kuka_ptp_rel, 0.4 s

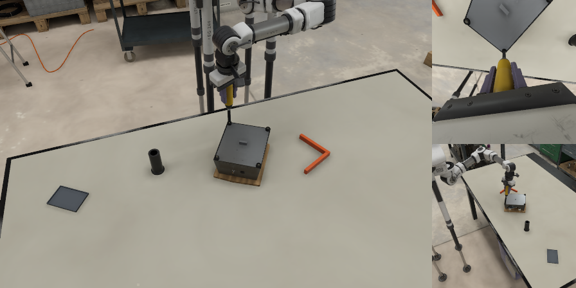R joints -22 103 87 101 71 95 80, 649 -239 230, -12 6 -99, 33 -94 -9, 30. Torso joints 640. Base. Camera 1526 -526 954, -67 18 -72, 30 95 -4

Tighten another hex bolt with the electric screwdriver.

PTP_REL {A1 -0.15, A2 -0.15, A3 0.15, A4 0.25, A5 0.17, A6 -0.17, A7 -0.04}
GRIP(20.2)
